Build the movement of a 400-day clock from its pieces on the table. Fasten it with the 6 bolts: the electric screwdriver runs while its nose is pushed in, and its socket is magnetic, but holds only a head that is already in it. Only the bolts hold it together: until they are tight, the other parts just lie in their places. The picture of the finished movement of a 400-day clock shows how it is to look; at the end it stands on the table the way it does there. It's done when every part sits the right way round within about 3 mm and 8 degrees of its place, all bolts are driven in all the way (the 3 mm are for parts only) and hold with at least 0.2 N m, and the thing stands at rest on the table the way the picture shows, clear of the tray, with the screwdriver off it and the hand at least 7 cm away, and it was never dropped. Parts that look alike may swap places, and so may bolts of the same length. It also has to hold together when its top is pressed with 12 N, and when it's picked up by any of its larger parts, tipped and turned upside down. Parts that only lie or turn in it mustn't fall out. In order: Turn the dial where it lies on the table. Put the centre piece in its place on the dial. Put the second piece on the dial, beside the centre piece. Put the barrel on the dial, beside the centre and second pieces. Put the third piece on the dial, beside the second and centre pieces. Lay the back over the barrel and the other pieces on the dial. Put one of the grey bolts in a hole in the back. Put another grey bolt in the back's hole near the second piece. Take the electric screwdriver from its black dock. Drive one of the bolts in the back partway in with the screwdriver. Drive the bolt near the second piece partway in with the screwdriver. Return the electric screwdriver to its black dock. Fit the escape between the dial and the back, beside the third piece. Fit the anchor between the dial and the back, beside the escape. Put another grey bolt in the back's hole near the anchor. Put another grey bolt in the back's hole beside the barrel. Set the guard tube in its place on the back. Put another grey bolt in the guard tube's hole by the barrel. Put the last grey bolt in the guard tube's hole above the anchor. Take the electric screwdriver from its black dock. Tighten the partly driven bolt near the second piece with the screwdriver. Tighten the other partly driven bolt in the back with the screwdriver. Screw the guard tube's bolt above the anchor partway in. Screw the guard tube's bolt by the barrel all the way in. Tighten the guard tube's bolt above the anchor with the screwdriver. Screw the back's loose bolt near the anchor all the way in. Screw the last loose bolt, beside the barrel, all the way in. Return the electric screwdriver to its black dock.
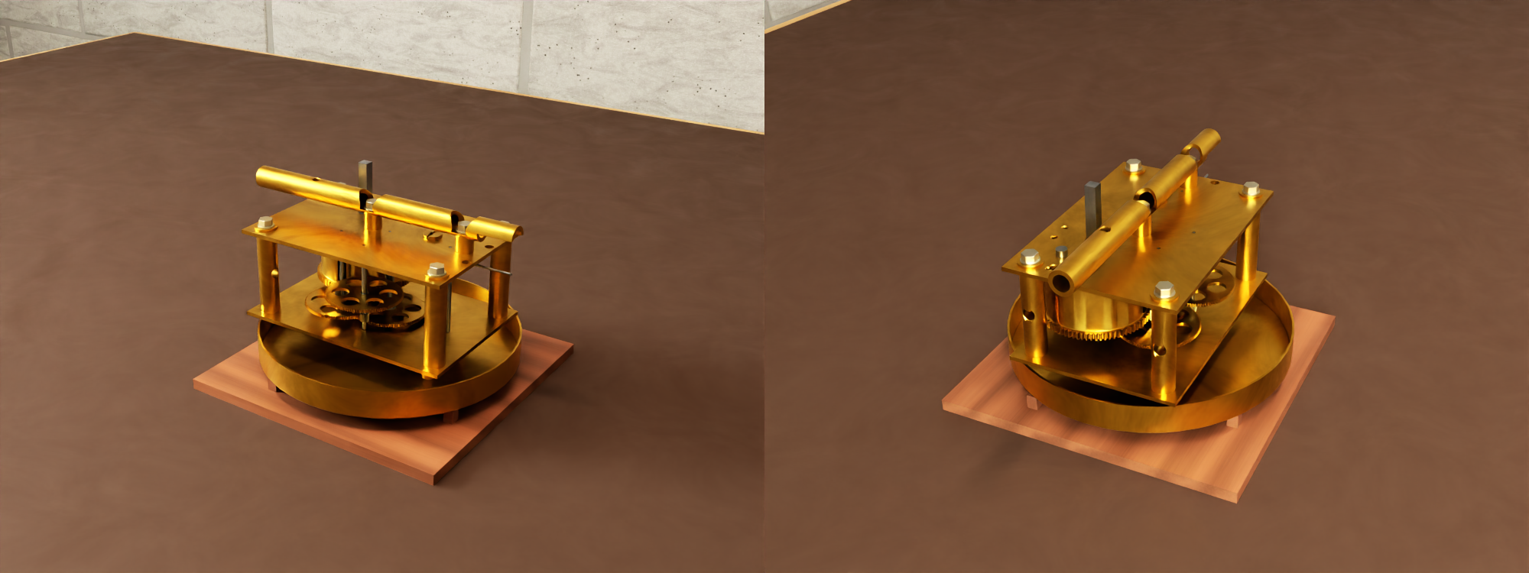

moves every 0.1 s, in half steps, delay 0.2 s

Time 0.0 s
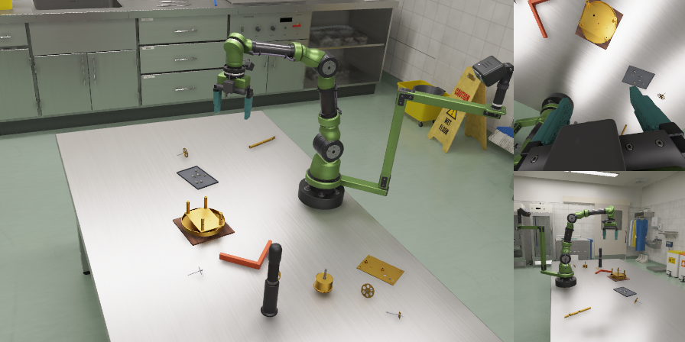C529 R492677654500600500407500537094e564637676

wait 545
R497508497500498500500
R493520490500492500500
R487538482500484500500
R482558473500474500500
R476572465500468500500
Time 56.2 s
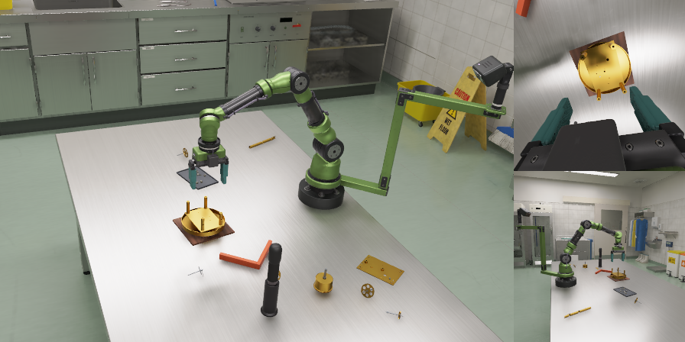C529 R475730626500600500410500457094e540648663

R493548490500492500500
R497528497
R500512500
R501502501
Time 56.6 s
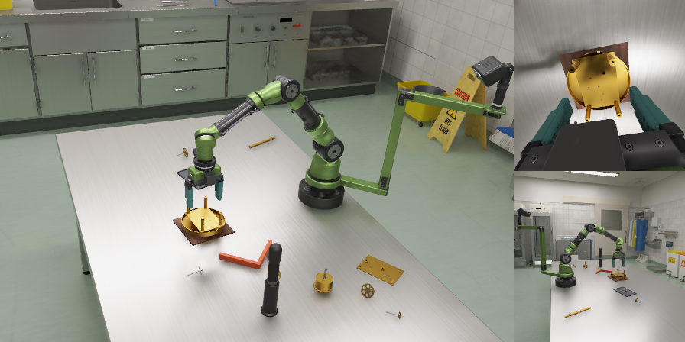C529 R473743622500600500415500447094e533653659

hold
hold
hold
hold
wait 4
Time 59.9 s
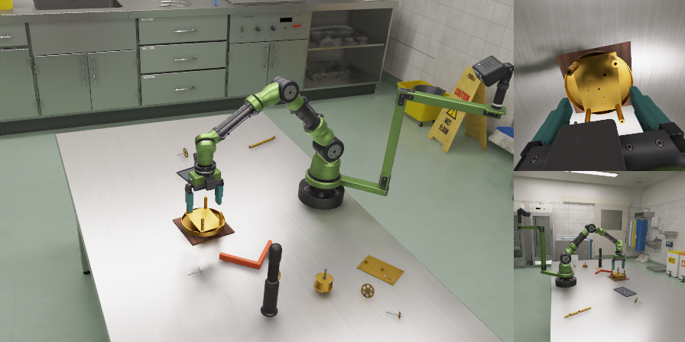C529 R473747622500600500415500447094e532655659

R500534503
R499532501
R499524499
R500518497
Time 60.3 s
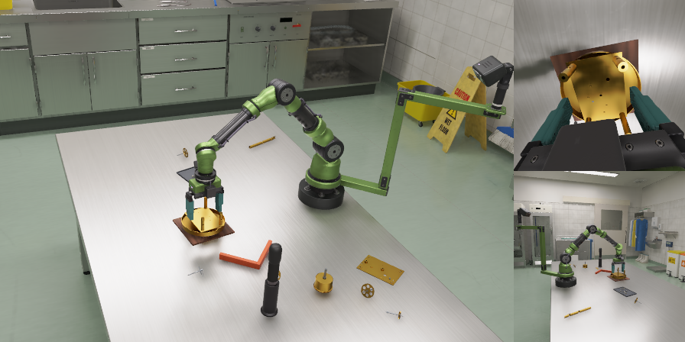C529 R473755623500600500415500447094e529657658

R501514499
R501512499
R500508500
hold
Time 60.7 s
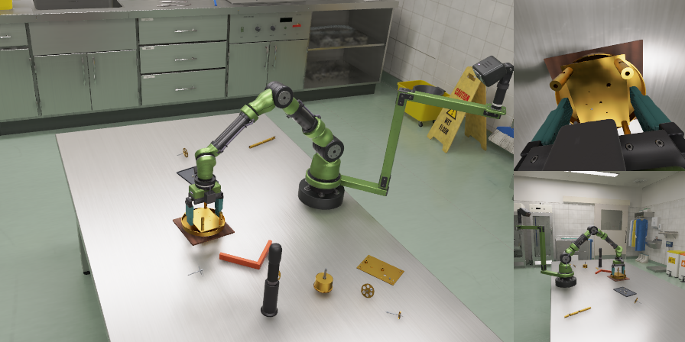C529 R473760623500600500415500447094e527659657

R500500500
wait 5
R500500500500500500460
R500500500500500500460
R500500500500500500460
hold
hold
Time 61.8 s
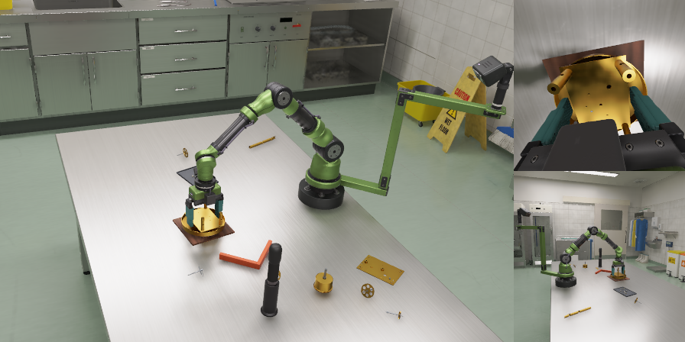C529 R473761623500600500415500447094e527659657

R500500500500500500490
R500500500500500500490
R500500500500500500490
hold
hold
hold
R500500500
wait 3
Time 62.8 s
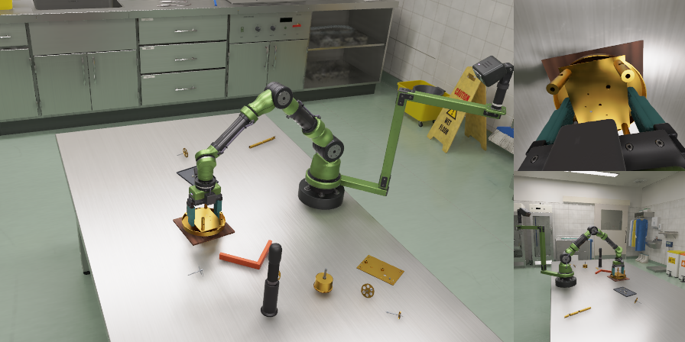C529 R473761623500600500415500447085e527659657

R500500500500506500500
R500500500500516500500
R500498500503526500500
R500498500501532499500
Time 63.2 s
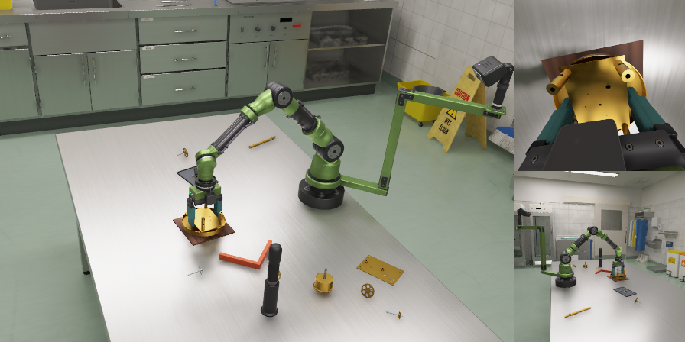C529 R473761623500600499415500448085e527659657

R499498501500534500500
R499498501500532500500
R499498499501532499500
R499498499501532499500
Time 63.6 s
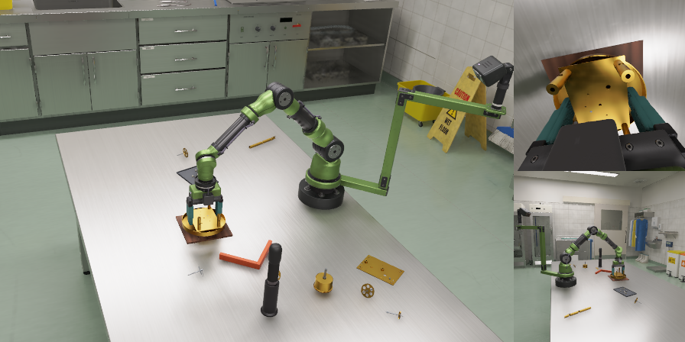C529 R473761623500600500406499467085e528659656

R500498500500532500500
R499498501501532499500
R499498499501532499500
R500498500500532500500
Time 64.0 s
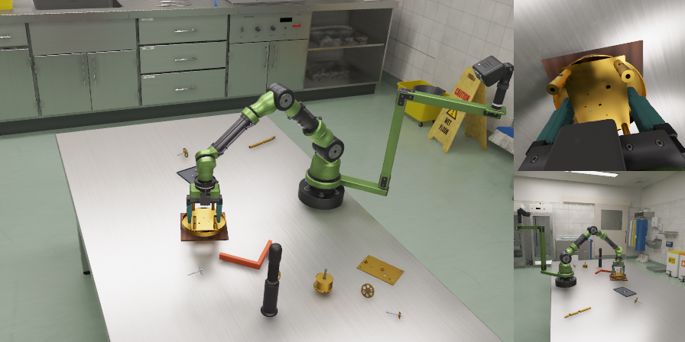C529 R473761623499600500400499490085e529659654

R499498501500530500500
R497498500500528500500
R499498499500520500500
R500498500500510500500
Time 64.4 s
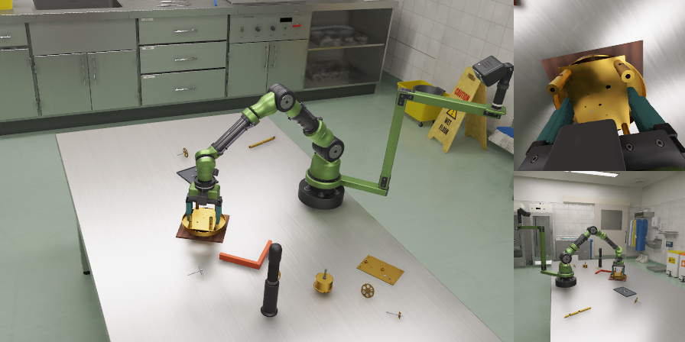C529 R472761623500600500401499513085e529659653

hold
hold
hold
hold
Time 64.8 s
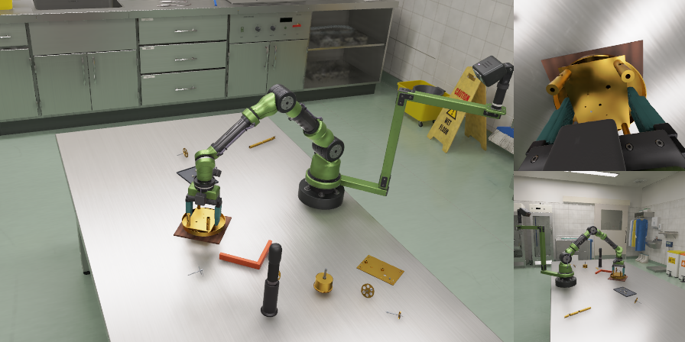C529 R472761623499600500403499523085e530659652

hold
hold
hold
R500496500500500500514
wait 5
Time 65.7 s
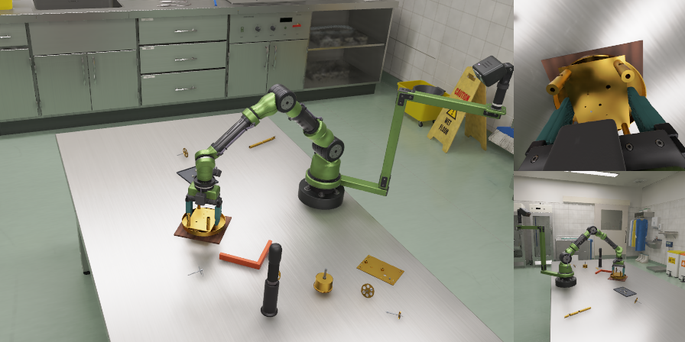C529 R472760623499600500403499523093e530659652

hold
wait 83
R500496500
R500484500
R500472500
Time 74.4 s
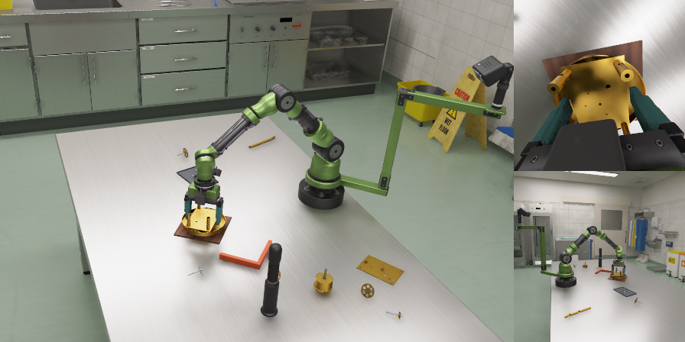C529 R472760623499600500403499523094e530659652

R500464500
R500456500
R499438499
R504428493501494501500
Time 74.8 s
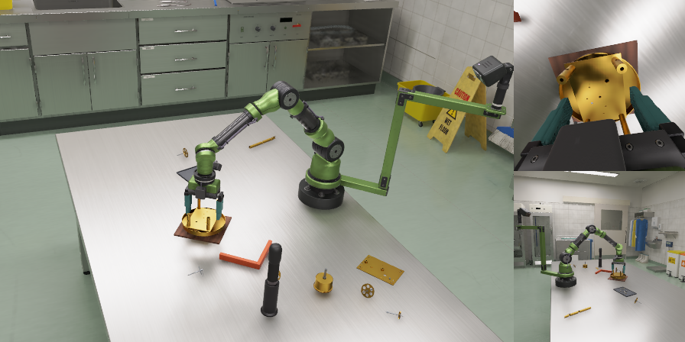C529 R472754623499600500403499523094e532657653

R521440476500482506500
R541460459500470511500
R560480449500460514500
R571494444500454517500
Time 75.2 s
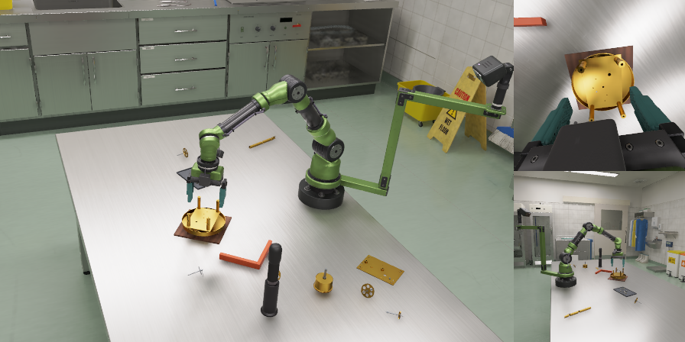C529 R475740619496600500401496514094e538652655

R577504441500452520500
R579506438501452521500
R581508439503452520500
R584508442503452520460
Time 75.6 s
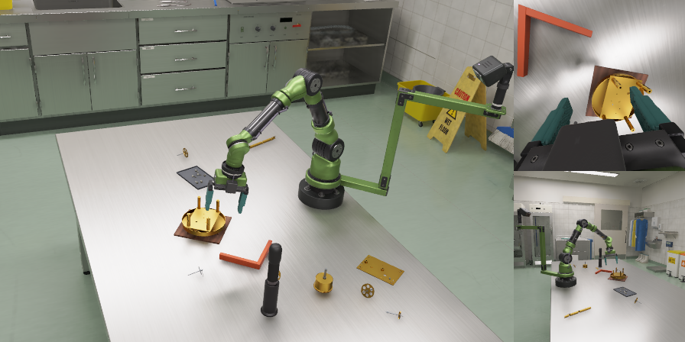C529 R491739607483598496404482479094e549646656

R582508447504452521460
R584508448504454521460
R584510448506456520500
R585510449506456520460
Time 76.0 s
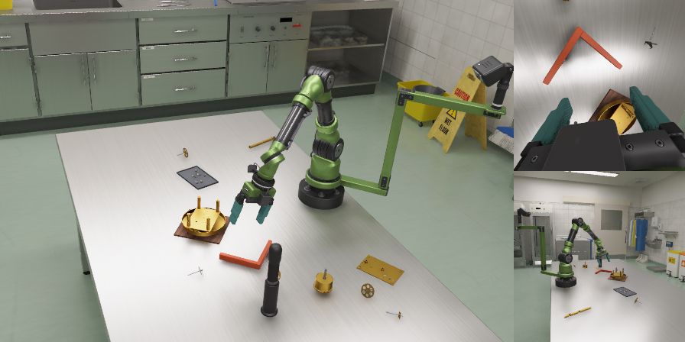C529 R509741595469595490422469446093e559643655

R585510452506454523460
R585508455506456523460
R585512458508458523461
R586514462508458523500
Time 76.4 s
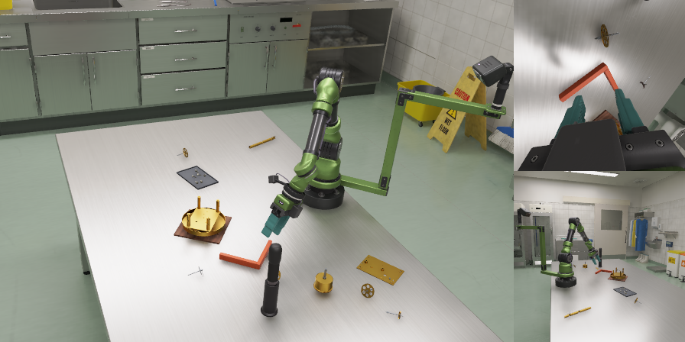C529 R528743584459589482450461422043e567642652

R588510463507458524500
R589508465508458525500
R592510465508458525500
R593510466508460525500
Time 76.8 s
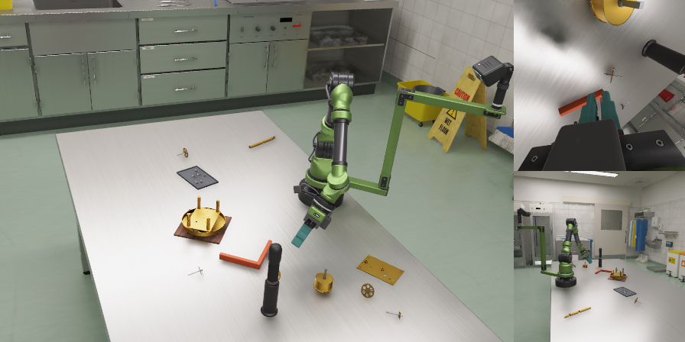C529 R547745575450582473485461409011e575643647

R593510469508462528500
R595512471508462528500e543524466
R596514475508462528500
R598516479510462530500
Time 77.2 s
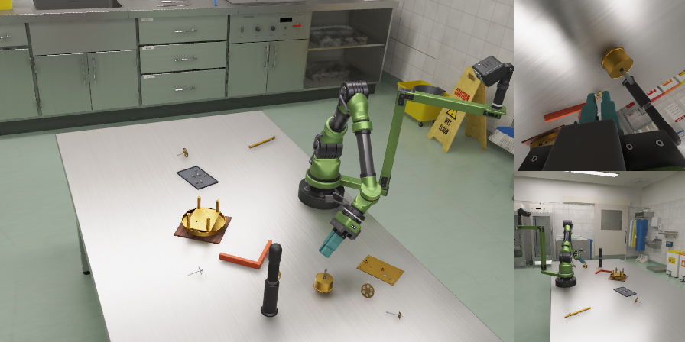C529 R568748568444573462520468408011e584647641

R598520485508464531500
R595522488508464531500
R592522488510466533500
R588524486510468533500
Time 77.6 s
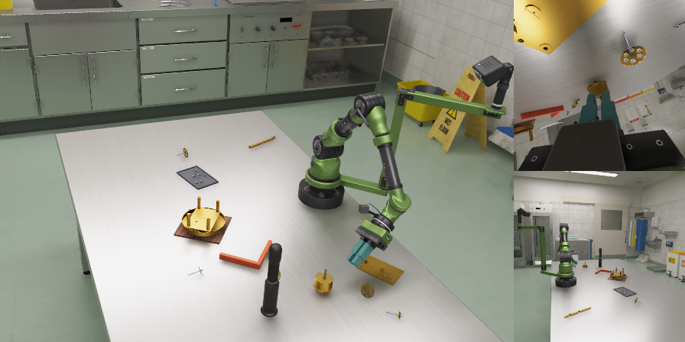C529 R589752564440563450551482416011e596653635

R574530483507472530500e552548479
R551530480504478521500e530544473
R517524477503488511500
R493516479
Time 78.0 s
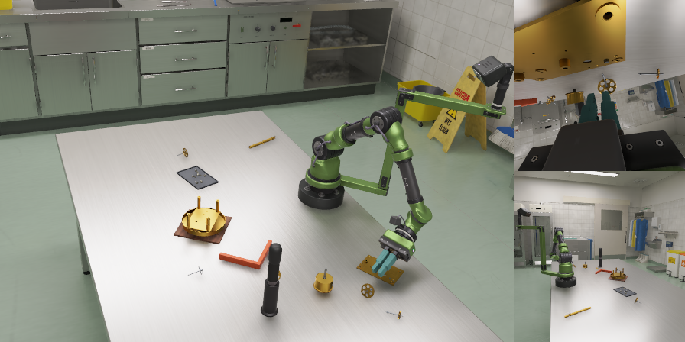C529 R606758561439552440571501429011e609663630

R487508487
hold
hold
hold
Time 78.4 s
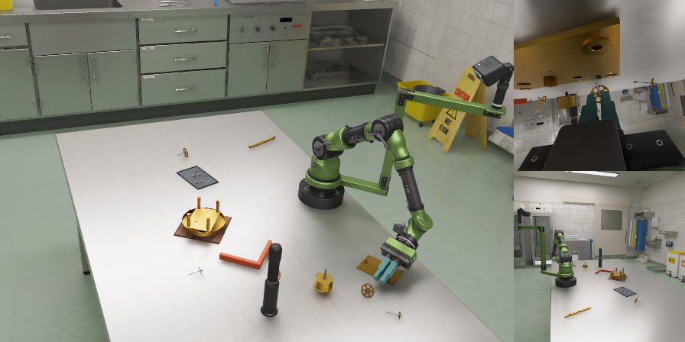C529 R606760557439551439573504432011e611668627

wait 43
R499502499
R493506493
R487510487
R484512487
R484512487
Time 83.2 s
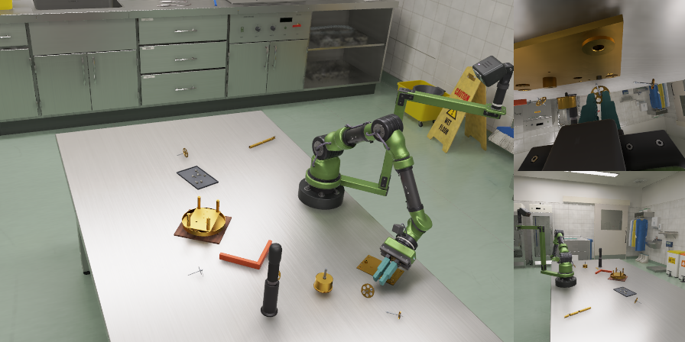C529 R605761557440551439573504432011e610668626

R487510487
R490506490
R492504491
R494504494
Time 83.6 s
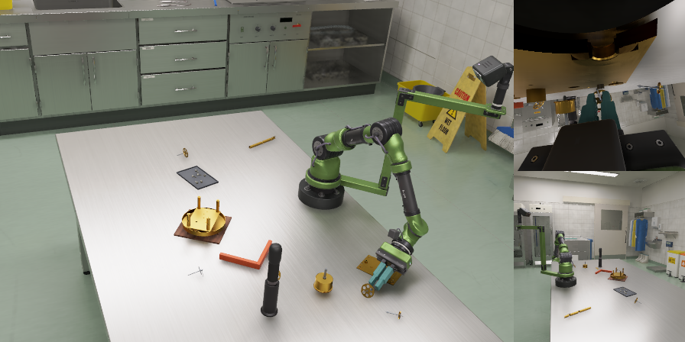C529 R602763554440551439573504432011e609670624

hold
hold
hold
hold
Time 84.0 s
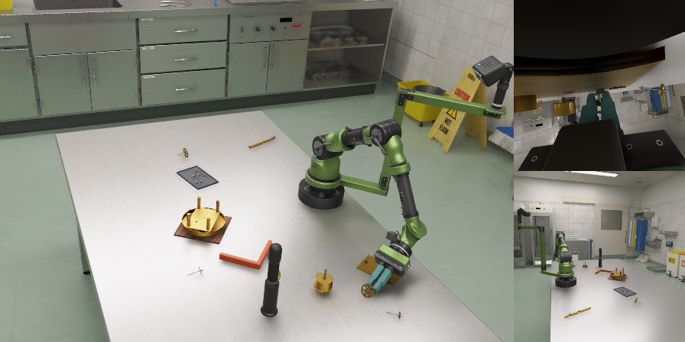C529 R601764553440551439573504432011e609671624

hold
hold
hold
hold
hold
R499500499
R497500497
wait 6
R500500500500500500489
hold
hold
hold
hold
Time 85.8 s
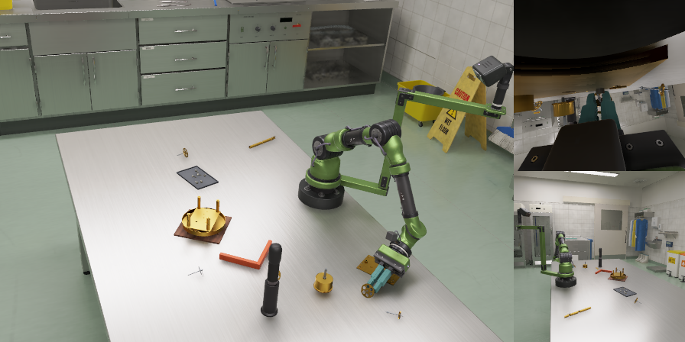C529 R601764552440551439573504432011e609671623

hold
hold
hold
hold
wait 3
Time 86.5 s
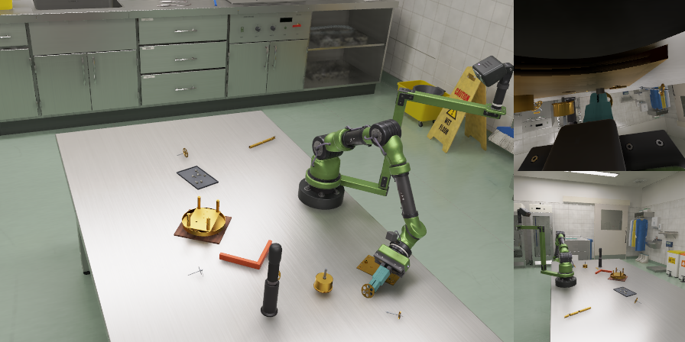C529 R601764552440551439573504432001e609671623

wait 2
R500498500
R500492500
R500482500
R500474500
R499472501
R501476501
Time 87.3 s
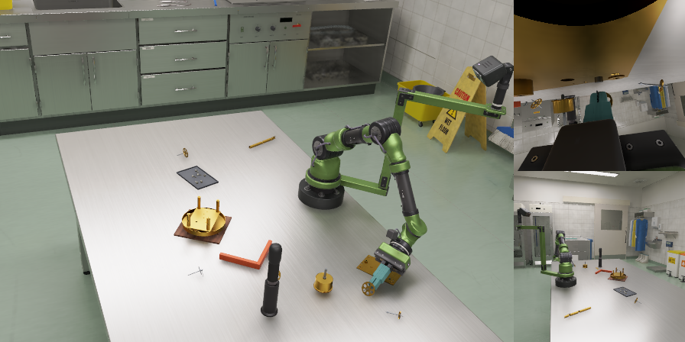C529 R601761552440551439573504432001e608670624

R501482499
R501492499
hold
hold
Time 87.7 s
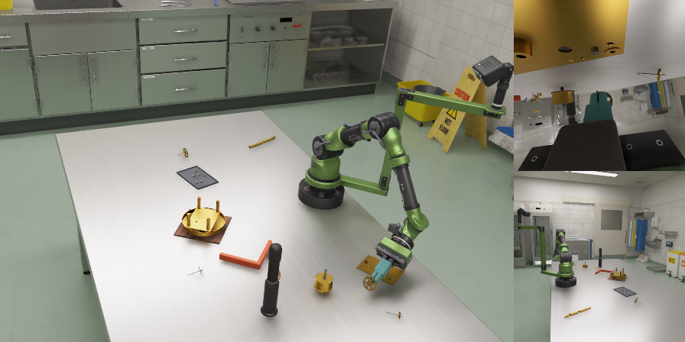C529 R601757553440551439573504432001e607666626

hold
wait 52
R493494499497502497500
R480484494493506493500
R463466491487514487500
